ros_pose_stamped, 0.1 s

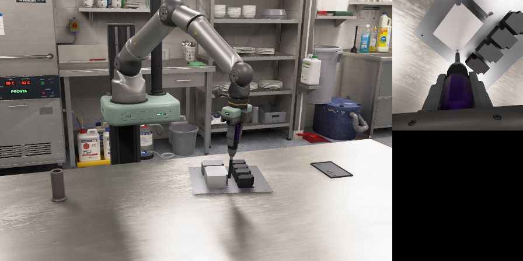R 600 249 181, -6 -4 -100, -53 85 0, 31. Base. Camera 1755 -285 595, -90 31 -29, 32 95 2
pose: {position: {x: 0.6002, y: 0.2493, z: 0.1810}, orientation: {x: 0.273, y: -0.961, z: 0.010, w: 0.036}}
gripper: {position: 0.0307}
base: {forward: 0.0000, left: 0.0000, turn_left: 0.000}

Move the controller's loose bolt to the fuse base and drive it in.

pose: {position: {x: 0.5964, y: 0.2458, z: 0.1630}, orientation: {x: 0.273, y: -0.961, z: 0.010, w: 0.035}}
gripper: {position: 0.0207}
